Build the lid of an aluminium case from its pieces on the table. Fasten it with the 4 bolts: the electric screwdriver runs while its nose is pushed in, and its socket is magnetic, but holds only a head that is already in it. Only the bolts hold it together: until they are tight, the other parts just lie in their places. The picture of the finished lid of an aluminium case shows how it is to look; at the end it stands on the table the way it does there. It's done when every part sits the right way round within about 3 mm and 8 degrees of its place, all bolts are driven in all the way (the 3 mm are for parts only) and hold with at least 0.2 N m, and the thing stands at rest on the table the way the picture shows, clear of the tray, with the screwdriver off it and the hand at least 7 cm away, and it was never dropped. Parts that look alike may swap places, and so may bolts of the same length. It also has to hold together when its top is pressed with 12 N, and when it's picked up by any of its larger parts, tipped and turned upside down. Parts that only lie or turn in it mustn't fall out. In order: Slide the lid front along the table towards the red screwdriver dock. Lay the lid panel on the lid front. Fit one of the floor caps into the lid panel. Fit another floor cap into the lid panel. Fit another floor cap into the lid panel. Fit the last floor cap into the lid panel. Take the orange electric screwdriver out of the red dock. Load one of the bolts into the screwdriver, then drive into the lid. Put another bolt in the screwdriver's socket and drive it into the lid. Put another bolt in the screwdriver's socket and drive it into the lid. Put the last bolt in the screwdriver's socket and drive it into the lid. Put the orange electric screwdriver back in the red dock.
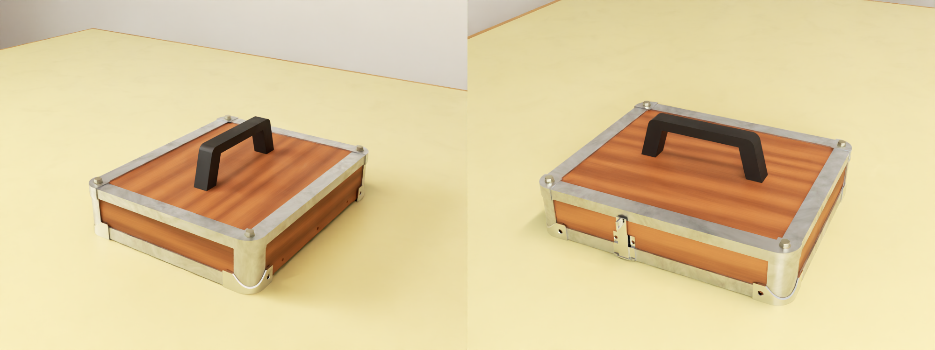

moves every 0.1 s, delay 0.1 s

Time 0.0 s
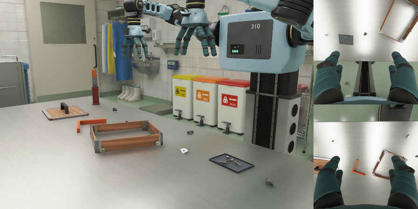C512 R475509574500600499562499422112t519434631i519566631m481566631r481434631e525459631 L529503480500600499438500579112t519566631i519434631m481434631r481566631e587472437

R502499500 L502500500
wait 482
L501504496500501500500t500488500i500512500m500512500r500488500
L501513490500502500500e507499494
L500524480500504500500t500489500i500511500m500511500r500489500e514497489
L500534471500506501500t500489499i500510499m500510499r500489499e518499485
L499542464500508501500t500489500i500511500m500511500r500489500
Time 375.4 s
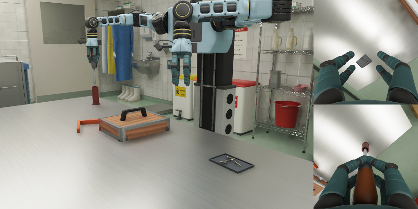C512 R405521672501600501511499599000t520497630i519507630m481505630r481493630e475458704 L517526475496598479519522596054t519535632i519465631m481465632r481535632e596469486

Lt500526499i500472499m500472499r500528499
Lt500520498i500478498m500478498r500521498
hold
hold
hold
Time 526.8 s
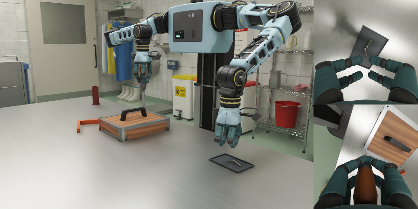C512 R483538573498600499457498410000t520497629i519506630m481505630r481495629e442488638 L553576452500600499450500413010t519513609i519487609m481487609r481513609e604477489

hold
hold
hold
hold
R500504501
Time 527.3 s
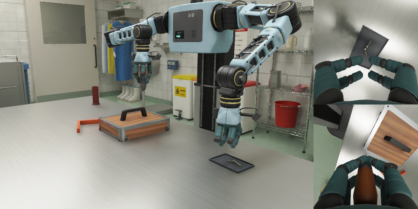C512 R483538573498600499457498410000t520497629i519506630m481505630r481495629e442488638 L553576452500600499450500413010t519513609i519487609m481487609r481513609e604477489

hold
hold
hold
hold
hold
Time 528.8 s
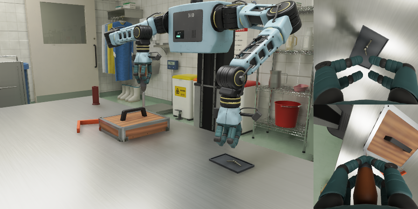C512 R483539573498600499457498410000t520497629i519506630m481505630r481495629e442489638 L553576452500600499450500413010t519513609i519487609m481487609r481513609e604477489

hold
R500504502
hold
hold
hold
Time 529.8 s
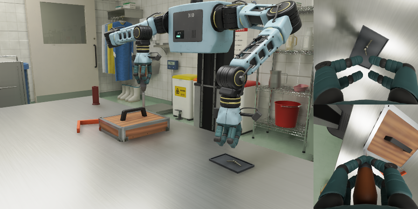C512 R483539573498600499457498410000t520496629i519506630m481505630r481496629e442489639 L553576452500600499450500413010t519513609i519487609m481487609r481513609e604477489

R500504501
hold
hold
hold
hold
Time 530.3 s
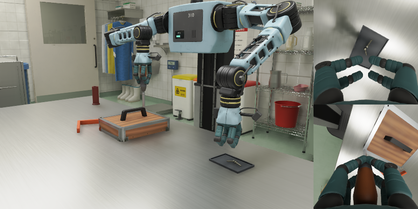C512 R483539573498600499456498410000t520496629i519506630m481505630r481496629e443489638 L553576452500600499450500413010t519513609i519487609m481487609r481513609e604477489

hold
hold
R500503502
hold
hold
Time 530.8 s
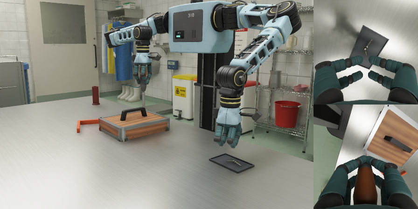C512 R483539573498600499456498410000t520496629i519506630m481505630r481496629e443489638 L553576452500600499450500413010t519513609i519487609m481487609r481513609e604477489

R500504502
hold
hold
R500503502
hold
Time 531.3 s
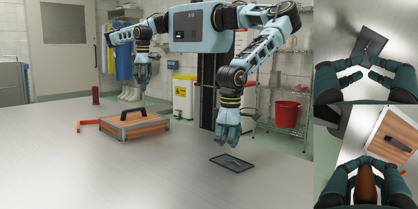C512 R483539573498600499456498410000t520496629i519506630m481505630r481496629e443489638 L553576452500600499450500413010t519513609i519487609m481487609r481513609e604477489

hold
R500504502
hold
hold
R500503502
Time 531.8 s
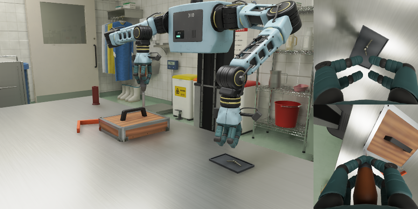C512 R483539573498600499456498410000t520496629i519506630m481505630r481496629e443489638 L553576452500600499450500413010t519513609i519487609m481487609r481513609e604477489

hold
hold
R500504502
hold
hold
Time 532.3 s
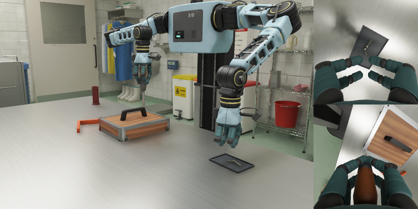C512 R483539573498600499456498410000t520496629i519506630m481505630r481496629e443489638 L553576452500600499450500413010t519513609i519487609m481487609r481513609e604477489

R500503502
hold
hold
hold
hold
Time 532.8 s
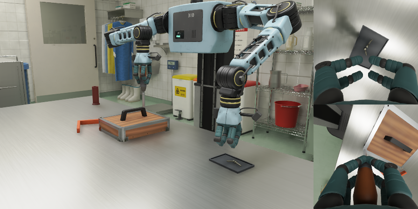C512 R483539573498600499456498410000t520496629i519506630m481505630r481496629e443489638 L553576452500600499450500413010t519513609i519487609m481487609r481513609e604477489

Re498491498
hold
hold
R501502502
R501501502
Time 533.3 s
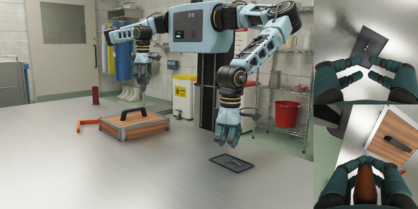C512 R483539573498600499456498410000t520496629i519506630m481505630r481496629e442486638 L553576452500600499450500413010t519513609i519487609m481487609r481513609e604477489

R501499502
R501499502
R500498502
R500498502
R500498502500498500500
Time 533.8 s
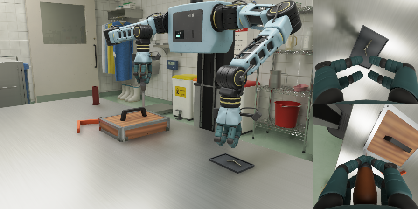C512 R483538573498600499456498410000t520496629i519506630m481505630r481496629e442486638 L553576452501600499450500413010t519513609i519487609m481487609r481513609e604477489

R500499502500496500500
R500499502500496500500
hold
R500498502500501500500
R500498501500504500500
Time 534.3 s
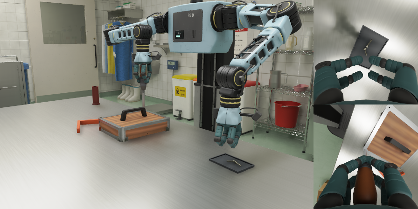C512 R483538573498600499460498409000t520497629i519506630m481505630r481495629e442486638 L553576452501600499450500413010t519513609i519487609m481487609r481513609e604477489

R500498501500505500500
hold
R501497502500499500500
R501497502500495500500
hold
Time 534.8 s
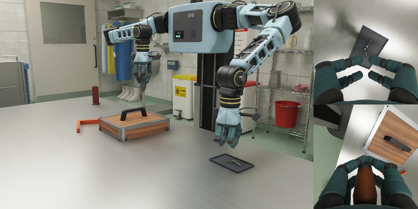C512 R483538573498600499457498410000t520497629i519506630m481505630r481495629e442486638 L553576452501600499450500413010t519513609i519487609m481487609r481513609e604477489

R500497502
R500498502500501500500
R500498502500504500500
R500499501500504500500
hold
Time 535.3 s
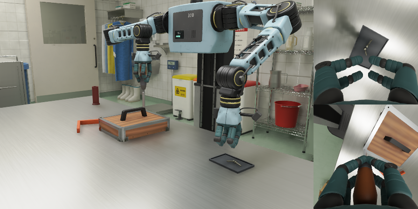C512 R483537573498600499457498410000t520497629i519506630m481505630r481495629e442485638 L553576452501600499450500413010t519513609i519487609m481487609r481513609e604477489

R500498501500499500500
R500498501500496500500
R500498501500496500500
hold
R501499502500501500500
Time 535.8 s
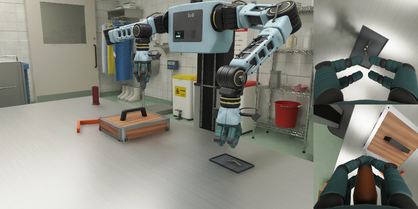C512 R483537573498600499460498408000t520497629i519506630m481505630r481495629e442485638 L553576452501600499450500413010t519513609i519487609m481487609r481513609e604477489

R501498502500504500500
R501498502500504500500
hold
hold
hold
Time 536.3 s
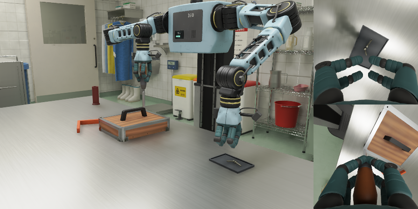C512 R483537573498600499456498410000t520497629i519506630m481505630r481495629e442485638 L553576452501600499450500413010t519513609i519487609m481487609r481513609e604477489

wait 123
L500500501t500501500i500499500r500501500
L499507502500501499500
L497515503
L497519503
L497520502
L499519502
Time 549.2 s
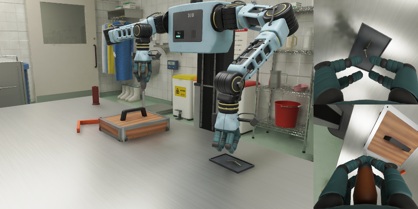C512 R483537573498600499456498410000t520497629i519506630m481505630r481495629e442485638 L552581453502600500449501414012t519514609i519486609m481487609r481514610e601479488

L500518502
L500515503
L500512502
L500509502
L500506501
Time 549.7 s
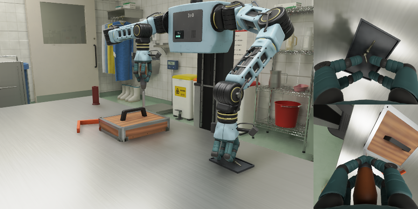C512 R483537573498600499456498410000t520497629i519506630m481505630r481495629e442485638 L552589453502600500449501414012t519514609i519486609m481487609r481514610e597483488

L500504501
L501504502r500501500
hold
Lt500496501i500504501m500504501r500496501
Lt500496501i500504501
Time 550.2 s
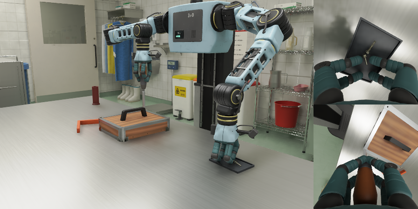C512 R483537573498600499456498410000t520497629i519506630m481505630r481495629e442485638 L552589453501600499449500414009t519513608i519487608m481488608r481513608e596483488

Lt500496501i500504501m500504501
L501503501t500496501i500504501m500504501r500496501
Lt500496501i500504501m500504501r500496501
Lt500496501i500504501m500504501r500496501
Lt500500499i500502499m500501499r500499499
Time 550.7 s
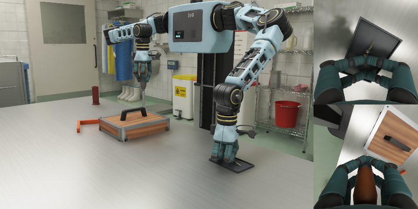C512 R483537573498600499456498410000t520497629i519506630m481505630r481495629e442485638 L551589453501600499449500414000t519506609i519493609m481494609r481507609e596483487

L502502502t500500498i500503497m500502498r500498498
Lt500497498i500505497m500504497r500496497
L501501501i500504498
L501500501i500503499m500504499r500496499
hold
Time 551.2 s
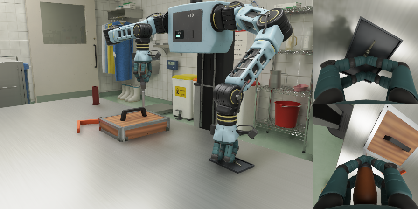C512 R483537573498600499456498410000t520497629i519506630m481505630r481495629e442485638 L551589453501600499449500414000t519505608i519494608m481494608r481506608e596483488

hold
L501500501t500499500
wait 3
L501500501
hold
L501499501
hold
hold
Lt500498499
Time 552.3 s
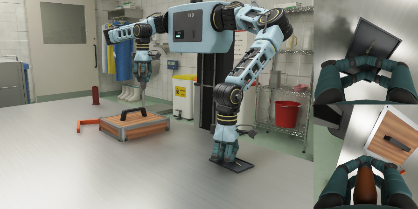C512 R483537573498600499456498410000t520497629i519506630m481505630r481495629e442485638 L552589453502600500449500414000t519505608i519494608m481494609r481506609e596483488

hold
Li500503498m500504497r500496497
Li500504498m500505497r500495497
Lt500497498i500505497m500505496r500495496
Lm500506496r500494496
Lt500496497i500506496m500506495r500493495
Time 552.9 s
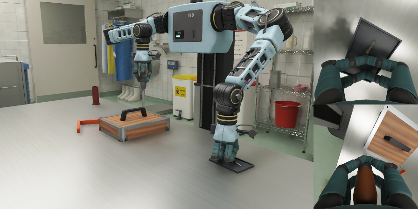C512 R483537573498600499456498410000t520497629i519506630m481505630r481495629e442485638 L552589453502600500449500414000t519505608i519495608m481494609r481506609e596483488

L501498502m500507495
L501497502i500507496r500493495
L500494502t500495497i500507495m500508494r500492494
L500491501i500508494
L500486501t500495496m500509493r500491493
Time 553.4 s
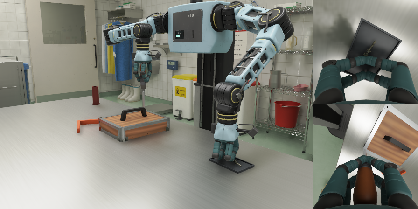C512 R483537573498600499456498410000t520497629i519506630m481505630r481495629e442485638 L552588453501600500449500414000t519505608i519495608m481495608r481506608e598482488

L500485502t500495496
L500488502
hold
L500497501
hold
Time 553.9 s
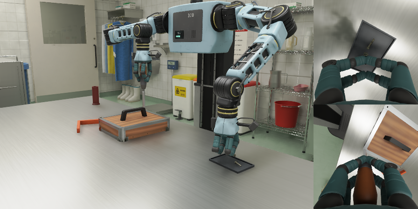C512 R483537573498600499456498410000t520497629i519506630m481505630r481495629e442485638 L552584453501600500449500414000t519505608i519495608m481495608r481505608e600481488

hold
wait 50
R500497501 L499499502500498500500
R500492501 L495498506499493499500
R500487499499501500500 L490497510498485497500e490498497
R500485497498504499500 L484496513498477495500
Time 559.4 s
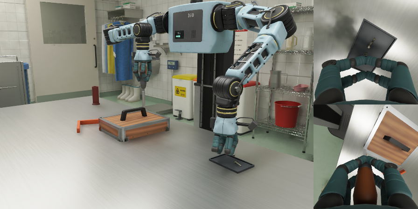C512 R483535573498600499456498410000t520497629i519506630m481505630r481495629e441484638 L550584454503600499456500410000t519505608i519495608m481495608r481505608e599480488

R499485492496508497500 L480496516498472493500
R497485484493515493500 L478496517498469492500
R496485477491521490500 L478495519499468491500
R495485473490525487500 L478495519499467492500
R495487471489527485500 L478494519500467492500
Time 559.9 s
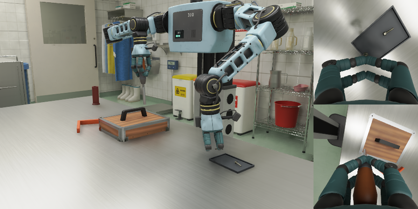C512 R482529566505599491440496420000t520497629i519506630m481505630r481495629e441484638 L543582461513599500494500400000t519505608i519495608m481495608r481505608e592481486

R495490470489528484500 L478495520501467492500e470504498
R495494469490528483500 L478495520502467492500
R495496469491528481500 L479495520503467492500
R495499469492528480500 L479495519504467492500
R495505470493527479500 L480496519505467493500
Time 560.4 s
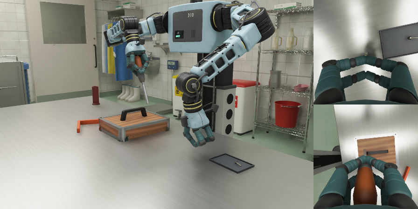C512 R480526551523592470411507454000t520497629i519506630m481505630r481496629e442488640 L532580470523597512547500412000t519505608i519495608m481495608r481505608e579483486

R495511471494526478500 L480496519505468493500
R495515471495525477500 L480496518506468494500
R495518471495525476500 L480496518506468494500
R495520471496524475500 L480495518507467495500e484505503
R497521472497523475500 L481495518507467496500
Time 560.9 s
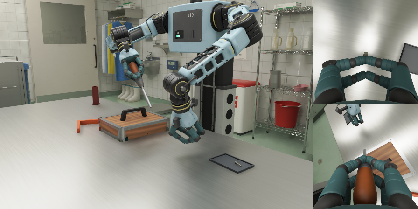C512 R477532538538579452408537487000t520497629i519506630m481505630r481496629e446498640 L523579478522592531582500443000t519505608i519495608m481495608r481505608e571487488

R499521474498520476500 L480495518507467497500
R501521477498517479500 L480495518508467498500
R506520480499511486500 L480495519508467499500
R508519484 L480495519508467499500
R507512491 L480495519508467500500
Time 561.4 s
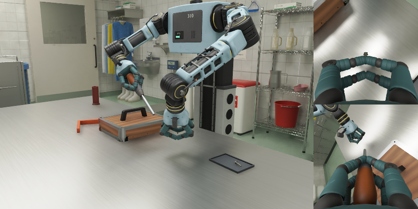C512 R478541527547567442421560505000t520497629i519506630m481505630r481496629e451506636 L514577486505588548599500489000t519505608i519495608m481495608r481505608e571489488

L480496519509467501500
L481496519509467502500e514501499
L481496520508467503500
R501499501 L481496519508467504500
L483496519507469504500
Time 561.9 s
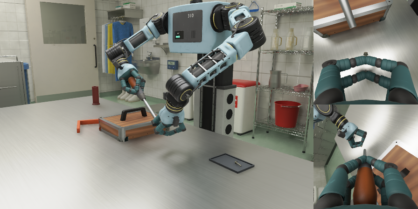C512 R479543526547566442421560505000t520497629i519506630m481505630r481496629e451507635 L504575493478581554593500537000t519504608i519495608m481495608r481505608e577489487

L486497516506474504500
L490497513505480503500
L494498508503488503500
L498499505501494502500
hold
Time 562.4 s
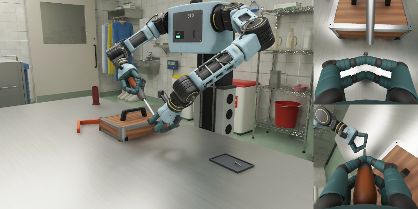C512 R479543526546566442420560505000t520497629i519506630m481505630r481496629e451507635 L499575498461577551579500561000t519504608i519495608m481495608r481505608e583489487

hold
L500499501
R500499502
hold
hold
hold
hold
hold
Li500508493
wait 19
R500499500
R500501496
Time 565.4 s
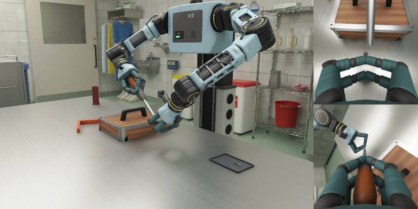C512 R479543526546566442420560505000t520497629i519506630m481505630r481496629e451507635 L499575498460576551579500561000t519504608i519495608m481495608r481505608e583490487

R500503493
R501504492
R502503494 L501498501
R502502496
R502501498
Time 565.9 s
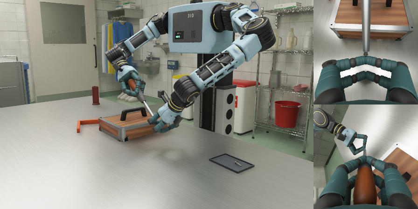C512 R479545523547566442421561505000t520497629i519506630m481505630r481496629e452508632 L499574498460576551579500561000t519504608i519495608m481495608r481505608e583490487

R502502499
R502502499501501499500
R502502499504505495500
R503501500507510491500
R503500500509513489500
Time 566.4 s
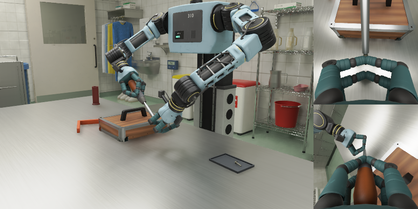C512 R480546522547566442424564511000t520497629i519506630m481505630r481496629e453508631 L500575498460576551579500561000t519505608i519495608m481495608r481505608e584489487

R503500500510514488500
R502500501510514488500
R502500501510514487500
R502499501510514487500 Li500509493
R502499501510514487500
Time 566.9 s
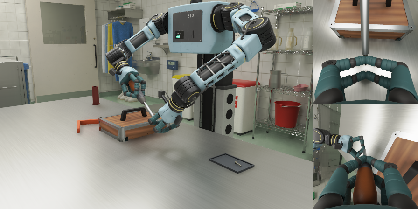C512 R480546522547566442441573535000t520497629i519506630m481505630r481496629e453508631 L500575498460576551579500561000t519505608i519495608m481495608r481505608e584489487

R502499501510514488500
R501500501510514488500
R501500502510514488500
R501500502510514487500
R502500501510514487500
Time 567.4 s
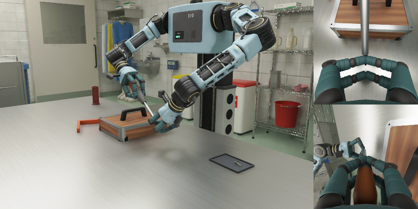C512 R480546522548566442462575554000t520497629i519506630m481505630r481496629e453508631 L500575498460576551579500561000t519505608i519495608m481495608r481505608e584489487

R502500501511514487500
R502500501511514488500
R501500501510514488500
R501500501510513488500
R501500501510514487500
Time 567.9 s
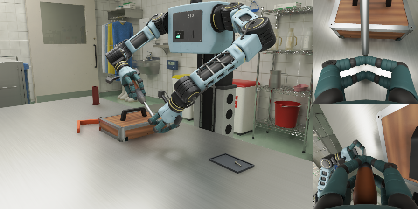C512 R480546522548566442491569571000t520497629i519506630m481505630r481496629e453509631 L500575498460576551579500561000t519505608i519495608m481495608r481505608e584489487

R502500501511514487500
R502500501510513489500
R502500501506508493500
R502500501503504496500
hold
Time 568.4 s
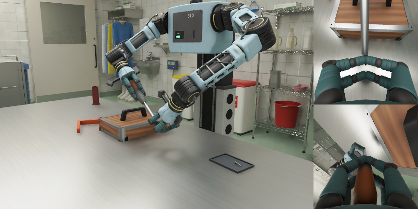C512 R480546522549565442512561579000t520497629i519506630m481505630r481496629e454509631 L500575498460576551579500561000t519505608i519495608m481495608r481505608e584489487

hold
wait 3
R501501501499499502500
R501501501496495505500
R501500501493490509500
R501500501491487511500
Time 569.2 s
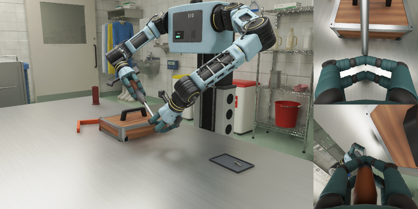C512 R480546522549565442508563578000t520497629i519506630m481505630r481496629e454509631 L500575498460576551579500561000t519505608i519495608m481495608r481505608e584490487

R502500501490486513500
R502500501490486513500
R501500501489486513500
R501501501489486512500
R501501501489486512500
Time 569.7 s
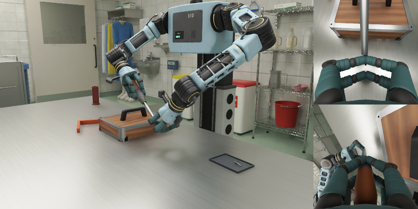C512 R480546522548566442481572567000t520497629i519506630m481505630r481496629e453509631 L500575498460576551579500561000t519505608i519495608m481495608r481505608e584489487

R501501501490486513500
R501501501490486513500
R501501501490486513500
R501501501490486512500
R502500501490486513500 L499498502
